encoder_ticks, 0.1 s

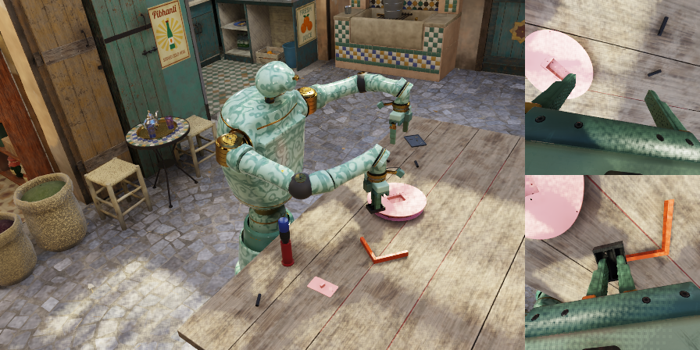R joints 88 3 -76 69 114 -120 51, 547 13 147, 0 0 -100, 81 -59 0, 15. L joints 95 73 -73 107 137 -127 79, 454 398 236, 0 0 -100, 0 100 0, 110. Torso joints 270. Base. Camera 1156 -1208 1173, -58 61 -54, 77 63 -11
3046,2080,1182,2829,3349,679,2624,15,3130,2879,1212,3266,3605,606,2946,110,270,0,0,2048

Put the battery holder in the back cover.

3047,2077,1181,2826,3349,678,2626,8,3129,2881,1213,3265,3604,608,2941,110,270,1,31,2047
